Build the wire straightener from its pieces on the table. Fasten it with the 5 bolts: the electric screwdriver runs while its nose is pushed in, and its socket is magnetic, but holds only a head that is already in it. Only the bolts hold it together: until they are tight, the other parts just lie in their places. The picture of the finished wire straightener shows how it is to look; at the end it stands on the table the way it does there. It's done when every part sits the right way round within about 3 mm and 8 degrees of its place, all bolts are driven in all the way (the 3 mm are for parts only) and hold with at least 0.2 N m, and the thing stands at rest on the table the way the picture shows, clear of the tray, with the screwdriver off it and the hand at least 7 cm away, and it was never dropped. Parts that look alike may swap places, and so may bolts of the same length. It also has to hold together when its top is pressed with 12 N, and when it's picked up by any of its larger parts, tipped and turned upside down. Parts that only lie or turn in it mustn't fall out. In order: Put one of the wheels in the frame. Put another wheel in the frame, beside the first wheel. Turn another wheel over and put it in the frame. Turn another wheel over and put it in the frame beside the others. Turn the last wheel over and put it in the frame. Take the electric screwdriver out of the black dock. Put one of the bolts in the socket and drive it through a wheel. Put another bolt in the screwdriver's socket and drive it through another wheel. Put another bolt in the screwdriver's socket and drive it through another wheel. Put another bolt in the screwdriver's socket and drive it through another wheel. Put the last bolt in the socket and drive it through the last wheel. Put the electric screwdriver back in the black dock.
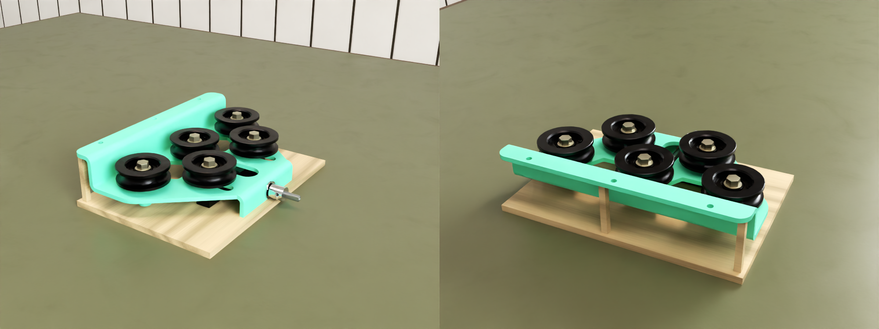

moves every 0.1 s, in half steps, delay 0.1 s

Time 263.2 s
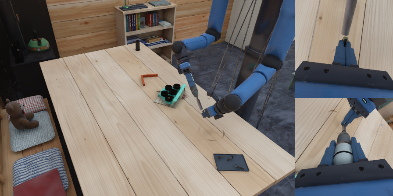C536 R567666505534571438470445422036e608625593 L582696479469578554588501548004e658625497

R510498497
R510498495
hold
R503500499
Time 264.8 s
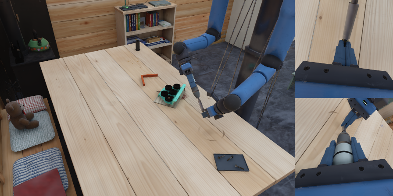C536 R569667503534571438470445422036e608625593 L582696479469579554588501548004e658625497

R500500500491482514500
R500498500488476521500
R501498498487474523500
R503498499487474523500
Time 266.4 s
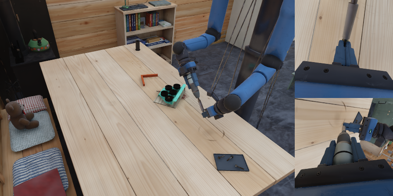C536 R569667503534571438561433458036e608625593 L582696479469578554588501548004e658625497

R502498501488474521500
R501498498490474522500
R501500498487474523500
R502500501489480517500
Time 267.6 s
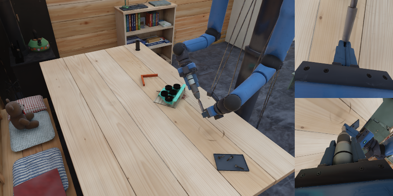C536 R569668503534570438585448489036e608625593 L582696479469578554588501548004e658625497

hold
R502498501
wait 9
L499500502500500500515
hold
hold
hold
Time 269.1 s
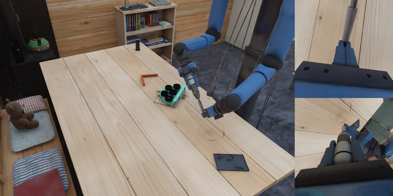C536 R569668503534571438585449488036e608625593 L582696479470579554588501548004e658625497

hold
hold
hold
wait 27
R498492506 L503494497
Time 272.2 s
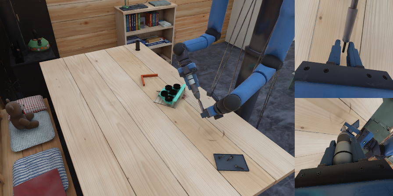C536 R569668503534570438585448489036e608625593 L582696479469578554588501548019e658625497

R493484514 L506482489
R486472527502502501500 L513472477498502499493
R482462542508504503500 L520464463496508500500
R477460557517504506500 L523472455490518503500
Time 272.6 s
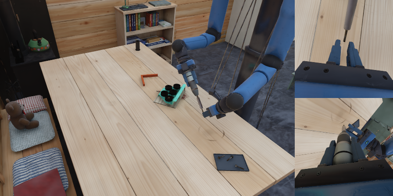C536 R567664507533572439585449487036e609625594 L584691476470579554588501547019e658625497

R472464571528508510500 L524496453486530503500
R468472580536510513500 L525514450482540504500
R465478589539512515500 L525520443476546506500
R463488593542512518500 L526522441475550505500
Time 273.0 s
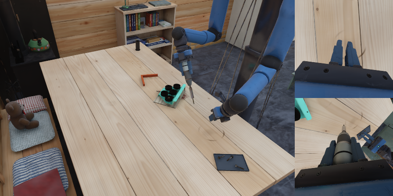C536 R560657523523586455588462471035e610625595 L590691464481585550597509523012e655624493

R463500595542512518500 L527522440475552505500
R465508589539512515500 L527520438472554507500
R471512579536510513500 L527522438472554507500
R476514566530508511500 L526522435473552505500
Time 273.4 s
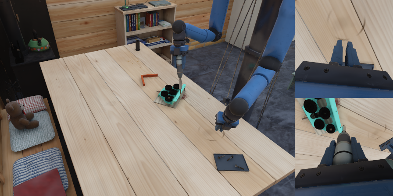C536 R552657543508598483588485455036e610625595 L596696451494593536597514480012e651623488

R482512549523508508500 L527522433473552505500
R487510534516506508500 L524522434474552507500
R492508521511502506500 L522518434474552507500
R498508510 L521516437475548505500
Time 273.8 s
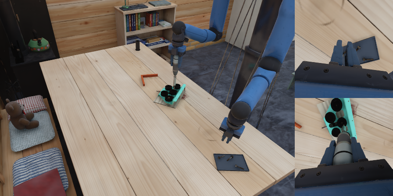C536 R548661553500600498586499449036e612625596 L601701436501598518580510441012e650623485

R500506504 L518514447477542504500
R501506503 L513518458482534504500
R502506501 L511530470488524504500
R501506498502500501500 L506536483492514504500
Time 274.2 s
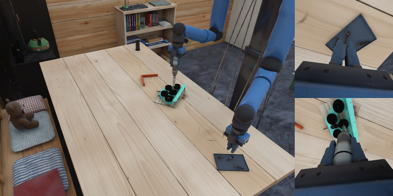C536 R548663554500600499586499449036e612625596 L605706425501600502559502419012e650623485

R501506498 L502532494
R500502500 L502524501
L502514501
L500506500
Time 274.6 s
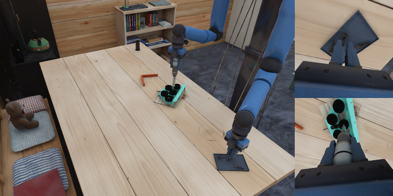C536 R548664554500600500586500449036e612625596 L606712424500600500555500417012e649622483

hold
hold
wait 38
R502498501
R502502501
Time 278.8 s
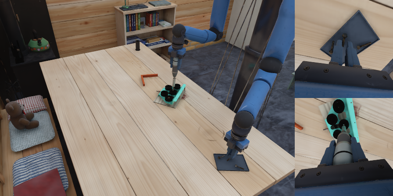C536 R548664554500600500586500449036e612625596 L606713423500600500555500417012e649622483

R500504500
R500504500
R500504500
hold
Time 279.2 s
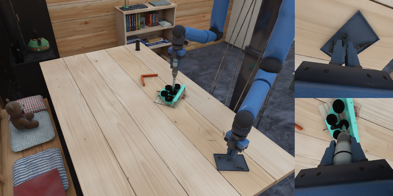C536 R548666554500600500586500449036e613625597 L606713423500600500555500417012e649622483

hold
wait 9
R501500498
R501502498
R500504500
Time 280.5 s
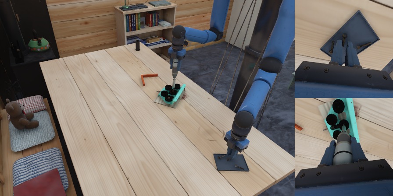C536 R548666554500600500586500449036e613625597 L606713423500600500555500417012e649622483

R502506501
R500508500
R498508499
hold
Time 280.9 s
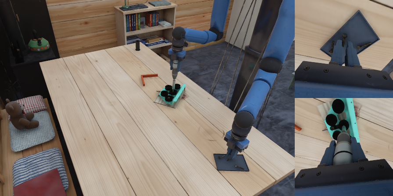C536 R548668554500600500586500449036e613625597 L606713423500600500555500417012e649622483

R501498498
hold
hold
hold
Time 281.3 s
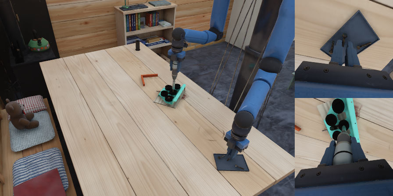C536 R547669553500600500586500449036e613625597 L606713423500600500555500417012e649622483

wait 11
R500498500
R500502500
R500508500
R500510500
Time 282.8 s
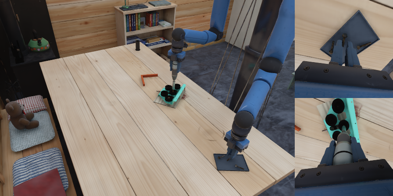C536 R547670553500600500586500449036e613625597 L606713423500600500555500417012e649622483

R500510500
R500510500
R500512500
L500500500
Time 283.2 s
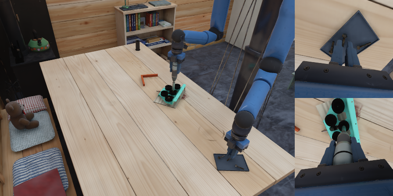C536 R547672553500600500586500449036e613625597 L606713423500600500555500417012e649622483

R500502500
R500504500
R502508501
R502510501
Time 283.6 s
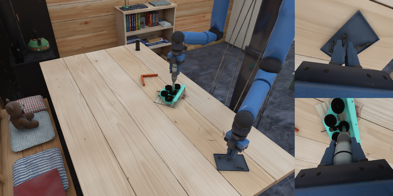C536 R547674553500600500586500449036e613625597 L606713423500600500555500417012e649622483

R500512500
hold
R500508500
R500510500
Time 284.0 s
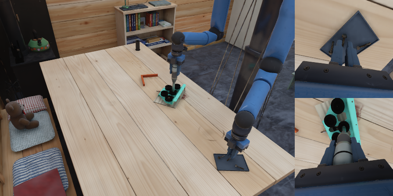C536 R547675553500600500586500449036e613625597 L606713424500600500555500417012e649622483

R500510500
R500512500
hold
hold
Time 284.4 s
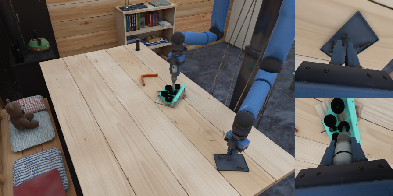C536 R547675553500600500586500449036e613625597 L606713424500600500555500417012e649622483

R500512500
hold
R500512500
hold
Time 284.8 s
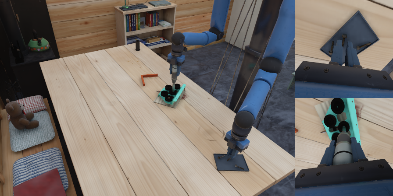C536 R547675553500600500586500449036e613625597 L606713424500600500555500417012e649622483

R500512500
hold
R500512500
hold
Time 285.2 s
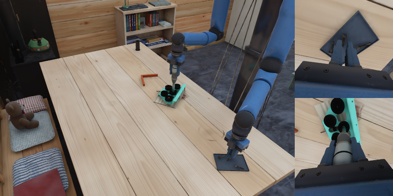C536 R547676553500600500586500449036e613625597 L606713424500600500555500417012e649622483

R500512500
hold
R500512500
hold
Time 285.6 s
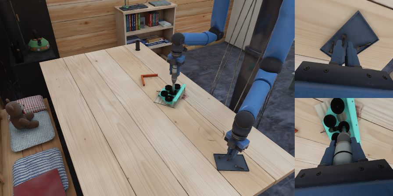C536 R547676553500600500586500449036e613625597 L606713424500600500555500417012e649622483

R500512500
hold
R500512500
hold
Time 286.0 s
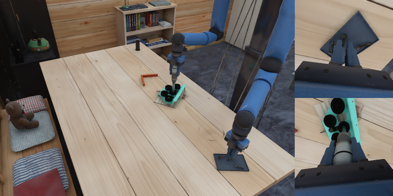C536 R547676553500600500586500449036e613625597 L606713424500600500555500417012e649622483

hold
hold
hold
R500514500
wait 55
R500506500 L498506499
R500490500 L497514501
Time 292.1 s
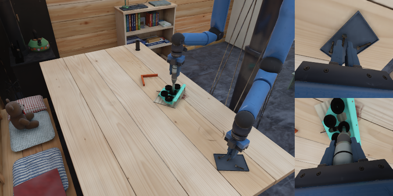C536 R547676553500600500586500449036e613625597 L606713424500600500555500417012e649622483

R500470500 L497520501500498500500
R502454501 L500520500
R502448501 L502518501
R502462501 L502516501
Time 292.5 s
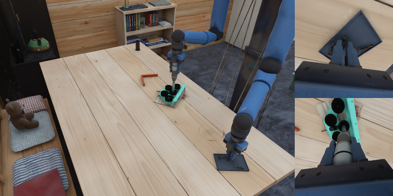C536 R547670553500600500586500449036e613625597 L606716424500600500556500417012e648622481

R502476501 L500512500
R500486500 L498508499
R498492499
hold
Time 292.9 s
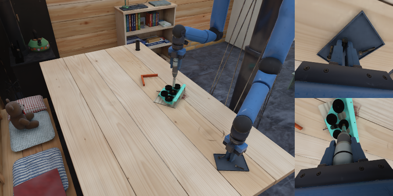C536 R548665553500600500586500449036e612625596 L606719424500600500556500417012e647621479

hold
L502500501500500500487
hold
hold
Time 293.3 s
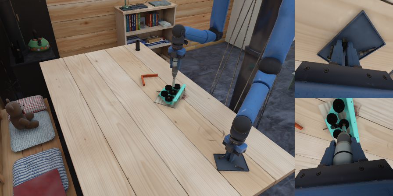C536 R547664553500600500586500449036e612625596 L605719424500600500556500417012e647621479

hold
hold
hold
hold
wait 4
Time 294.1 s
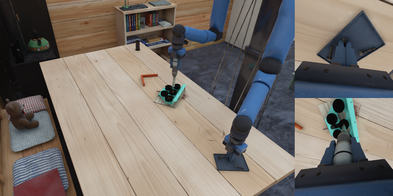C536 R547664553500600500586500449036e612625596 L606719424500600500556500417004e647621479

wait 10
R503496497499504497500 L500486500
R506496489498510495500 L499470502500498500500
R507496481495516490500 L498450510503494499500
R512494474493522485500 L496436518507488498500
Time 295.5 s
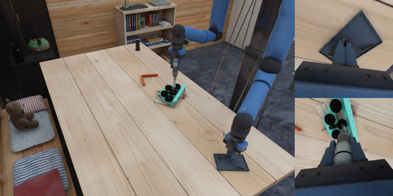C536 R548664552503600498583497444036e612625596 L605715424500600500557500418004e648622481

R516490463490530481500 L487450536514476497500
R521488455488536476500 L481472553519462494500
R523488444485544471500 L476482566524452494500
R524488436484550468500 L472484575528446493500
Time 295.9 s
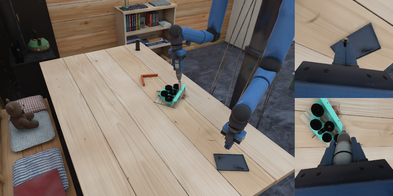C536 R552663543518598487565479427036e607625593 L602705433501599511574507434004e650623485

R524486434482550468500 L470484581530444494500
R526486435482550468500 L470484581530444494500
R526486437482552468500 L468484580530444494500
R525488439482552468500 L468482580528444493500
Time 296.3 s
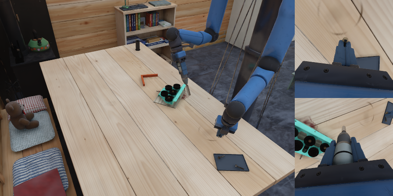C536 R558661528532588466525457413036e604625591 L595702451496594533595513473004e650623487

R521486444484548468500 L469480578528444493500
R518486447485542471500 L468480575529444496500
R514490452487536478500 L470484570527448495500
R516498457489528483500 L474488563525454495500
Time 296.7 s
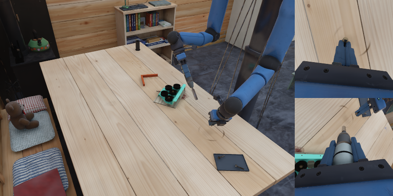C536 R562658516535575445483447417036e606625592 L588698467483586548598509517004e653624491

R517514459493518489500 L479490552520462497500
R518528462496508494500 L481490540516468497500
R514526473 L485494529511478498500
R508516484 L489496517506486500500
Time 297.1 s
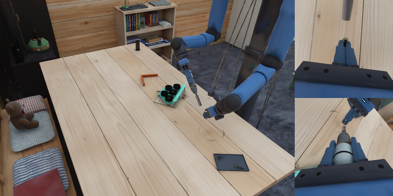C536 R566663507534571438470446422036e608625593 L583695478472580553590502544004e657624496

R505510491 L497498509504492500500
R505506493
R503502497
L500498500
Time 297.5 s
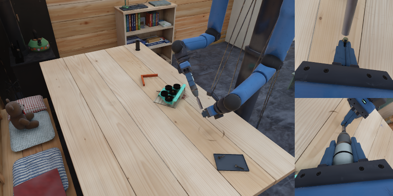C536 R567665505534571438470445422036e608625593 L582695480469578554587500549004e658625497

hold
L500498500
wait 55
R502498501
R506500496
R509500493
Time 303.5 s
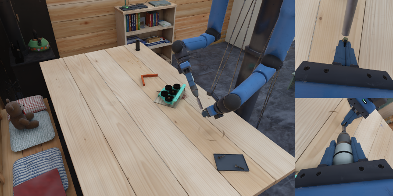C536 R567665505534571438470445422036e608625593 L582695480470578554587500548004e658625497

hold
R503498499
R503500499
R505500498
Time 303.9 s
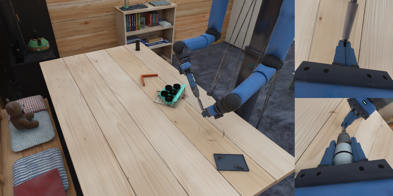C536 R568666504534571438470445422036e608625593 L582695480469578554587501548004e658625497

R503498499
R500498500
R498500499
hold
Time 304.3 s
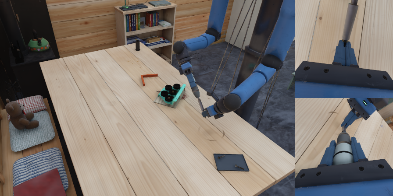C536 R569666503534571438470445422036e608625593 L582695479470578554587501549004e658625497

R502500501
hold
hold
hold
